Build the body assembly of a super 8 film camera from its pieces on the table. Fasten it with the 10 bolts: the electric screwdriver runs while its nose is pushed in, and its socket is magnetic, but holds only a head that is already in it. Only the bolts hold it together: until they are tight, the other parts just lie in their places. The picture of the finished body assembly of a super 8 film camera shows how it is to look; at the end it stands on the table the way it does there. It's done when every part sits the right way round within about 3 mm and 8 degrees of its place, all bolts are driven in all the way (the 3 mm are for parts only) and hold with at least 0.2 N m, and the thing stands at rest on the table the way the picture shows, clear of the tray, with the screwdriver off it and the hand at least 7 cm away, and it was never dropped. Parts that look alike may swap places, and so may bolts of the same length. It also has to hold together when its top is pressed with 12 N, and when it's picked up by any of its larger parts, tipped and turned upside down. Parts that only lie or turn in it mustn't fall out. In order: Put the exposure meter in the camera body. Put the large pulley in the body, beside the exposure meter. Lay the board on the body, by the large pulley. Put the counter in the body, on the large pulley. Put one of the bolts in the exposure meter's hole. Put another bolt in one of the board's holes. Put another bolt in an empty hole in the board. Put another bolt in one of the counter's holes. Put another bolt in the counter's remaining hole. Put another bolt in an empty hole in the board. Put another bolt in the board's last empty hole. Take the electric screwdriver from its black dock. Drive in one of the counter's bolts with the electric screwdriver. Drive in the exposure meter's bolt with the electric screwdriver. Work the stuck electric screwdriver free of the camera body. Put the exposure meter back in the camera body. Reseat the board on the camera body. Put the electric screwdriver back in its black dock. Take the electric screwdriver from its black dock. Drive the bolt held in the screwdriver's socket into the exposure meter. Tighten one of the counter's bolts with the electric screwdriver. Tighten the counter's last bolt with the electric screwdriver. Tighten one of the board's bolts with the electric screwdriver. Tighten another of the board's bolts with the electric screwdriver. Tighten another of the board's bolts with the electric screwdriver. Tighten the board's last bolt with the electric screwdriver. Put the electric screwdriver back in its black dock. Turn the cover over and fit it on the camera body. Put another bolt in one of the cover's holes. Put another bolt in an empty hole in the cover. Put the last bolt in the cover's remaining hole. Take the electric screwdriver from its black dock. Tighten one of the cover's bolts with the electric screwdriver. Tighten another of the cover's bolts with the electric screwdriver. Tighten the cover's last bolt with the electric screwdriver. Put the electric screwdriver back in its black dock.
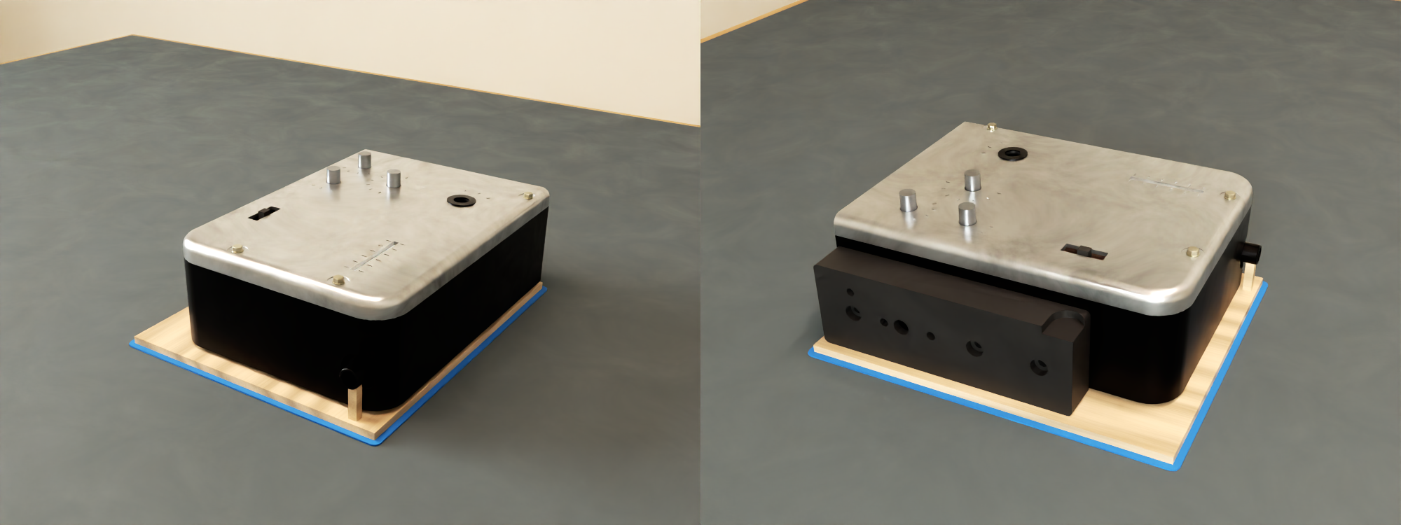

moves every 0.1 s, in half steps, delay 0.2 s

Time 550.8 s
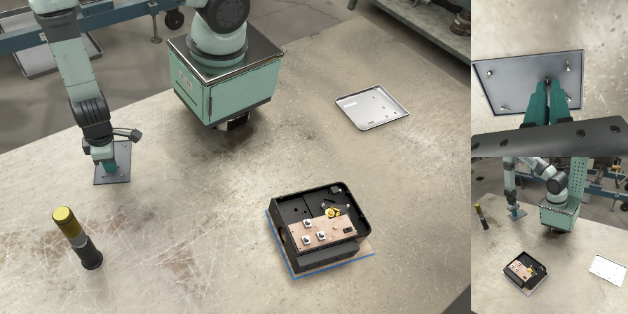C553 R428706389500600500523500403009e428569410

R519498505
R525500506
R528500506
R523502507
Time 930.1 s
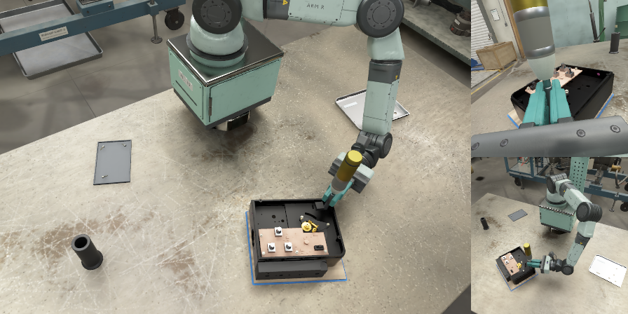C553 R569679353435505424424499565010e589606436

hold
hold
hold
hold
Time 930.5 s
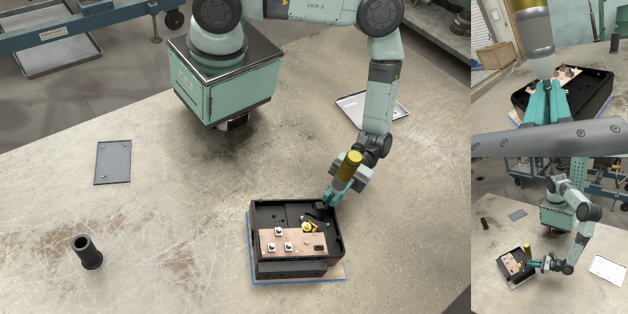C553 R569679353435505424424499565010e589606436

hold
hold
hold
hold
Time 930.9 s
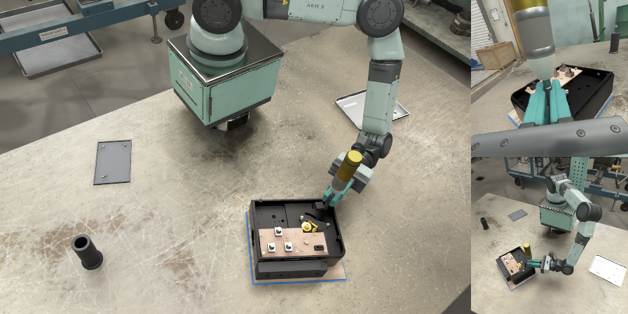C553 R569679353435505424424499565010e589606436

hold
hold
hold
hold
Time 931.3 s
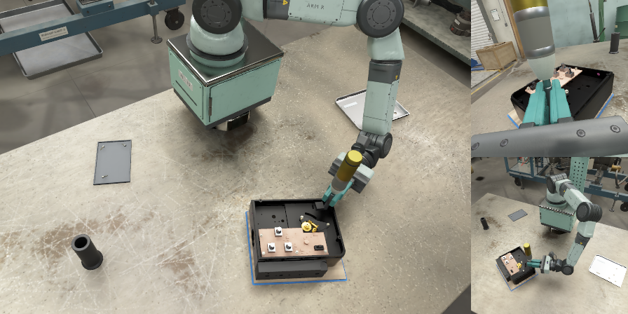C553 R569679353435505424424499565010e589606436

hold
hold
hold
hold
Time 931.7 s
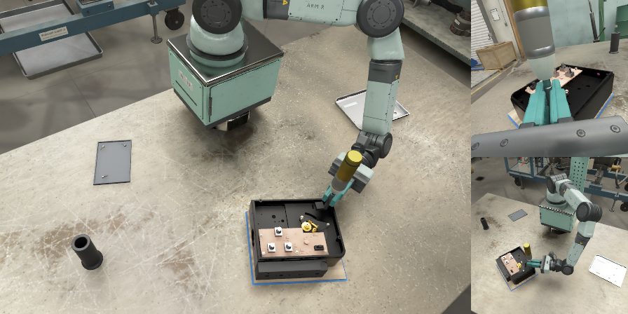C553 R569679353435505424424499565010e589606436

hold
hold
hold
hold
